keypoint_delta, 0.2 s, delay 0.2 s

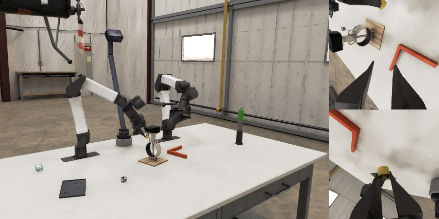R -98 409 1502, 48 75 46, -84 54 0, 21. L 44 342 1525, -27 79 -55, 48 61 63, 39. Camera 511, 0 17 99, 100 -2 0

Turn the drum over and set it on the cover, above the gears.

R484488500518477504545477497 L483505494448488506474480499
